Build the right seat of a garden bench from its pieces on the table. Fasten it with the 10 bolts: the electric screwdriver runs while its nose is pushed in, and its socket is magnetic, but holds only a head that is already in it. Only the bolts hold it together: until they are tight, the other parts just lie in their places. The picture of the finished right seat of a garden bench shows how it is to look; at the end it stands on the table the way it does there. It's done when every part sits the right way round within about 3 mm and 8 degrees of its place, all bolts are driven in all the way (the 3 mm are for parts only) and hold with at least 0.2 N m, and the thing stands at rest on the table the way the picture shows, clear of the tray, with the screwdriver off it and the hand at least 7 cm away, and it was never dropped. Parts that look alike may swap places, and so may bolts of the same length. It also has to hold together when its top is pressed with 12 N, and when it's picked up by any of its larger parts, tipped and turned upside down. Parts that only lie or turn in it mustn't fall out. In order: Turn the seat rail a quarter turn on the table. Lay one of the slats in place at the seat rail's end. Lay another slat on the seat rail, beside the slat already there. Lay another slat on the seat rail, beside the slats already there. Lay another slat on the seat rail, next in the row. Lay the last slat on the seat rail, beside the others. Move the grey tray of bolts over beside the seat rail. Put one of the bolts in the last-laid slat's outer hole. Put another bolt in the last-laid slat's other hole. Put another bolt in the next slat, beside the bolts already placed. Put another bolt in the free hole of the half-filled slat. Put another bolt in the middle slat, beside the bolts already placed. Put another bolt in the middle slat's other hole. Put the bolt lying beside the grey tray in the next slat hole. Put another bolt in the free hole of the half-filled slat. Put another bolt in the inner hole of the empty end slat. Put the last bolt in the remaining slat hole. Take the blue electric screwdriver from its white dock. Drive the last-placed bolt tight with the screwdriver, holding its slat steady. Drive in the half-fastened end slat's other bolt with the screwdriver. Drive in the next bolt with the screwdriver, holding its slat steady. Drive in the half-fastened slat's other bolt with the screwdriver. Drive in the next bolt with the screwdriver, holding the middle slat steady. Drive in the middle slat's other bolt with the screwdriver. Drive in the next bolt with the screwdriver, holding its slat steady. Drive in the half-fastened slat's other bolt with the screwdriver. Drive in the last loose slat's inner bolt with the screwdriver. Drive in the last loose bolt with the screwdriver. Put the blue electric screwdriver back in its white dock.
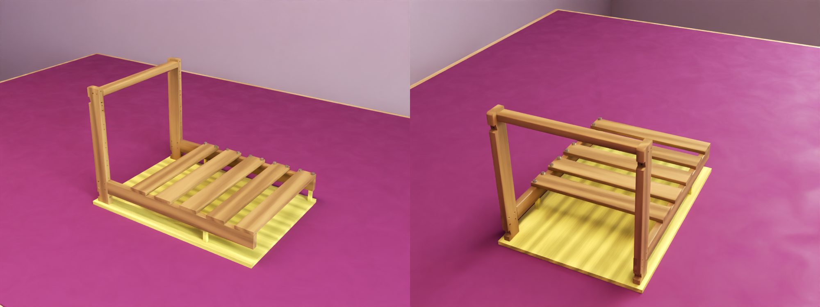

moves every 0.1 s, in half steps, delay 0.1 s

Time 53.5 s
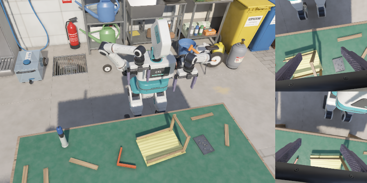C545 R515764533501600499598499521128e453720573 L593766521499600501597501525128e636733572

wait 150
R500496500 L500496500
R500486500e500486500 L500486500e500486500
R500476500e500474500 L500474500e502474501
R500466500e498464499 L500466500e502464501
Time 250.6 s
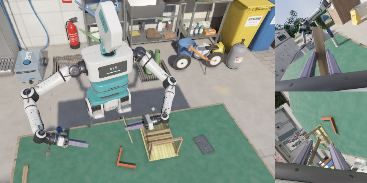C545 R433793423586550512454565560054e344749481 L494793455404517480488539591029e574767542

R410518467468492524500 L569532544525494454500
R408522466470492525500 L567538544523494455500
R409524465471490526500 L567542544523492455500
R412526466471490526500 L566542545525490454500
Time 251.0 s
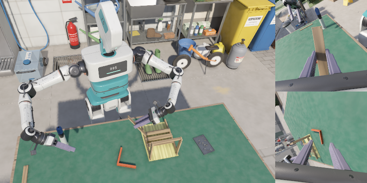C545 R413797415575566502439568541054e341742484 L510801465417553482494523597029e584751549

R412530468473490528500 L566544545523490453500
R408536471475488529500 L566546545521488454500e509450510
R409538469475486529500 L567550544519486454500
R412542466476486530500 L569554544517486453500
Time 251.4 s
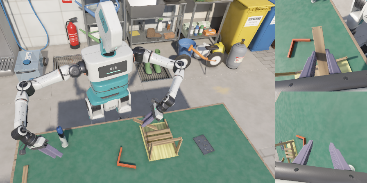C545 R393803408560580493423560521054e340739485 L525811475442581488491509599029e588740553

R412546466478486530500 L565556545516486455500
R410548465478486530500 L561554543515486459500
R409550465478486530500 L552550534510488465500
R410550465480484531500 L539548523507492475500
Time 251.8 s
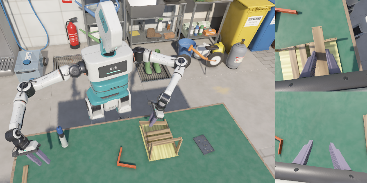C545 R372814400542589483410543502054e340741484 L540824485474596494481501598029e588735554

R410552467481484534500 L523544513505496485500
R411554470483484534500 L511538506e496506488
R417552472486486531500 L503526503
R429544472489488526500 L497514501
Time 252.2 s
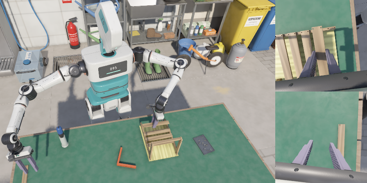C545 R352825393522594475403518485054e342746482 L546834489486599497477500597029e587736551

R446532478491492520500 L497508501
R464522487495494515500
R481512495497498509500
hold
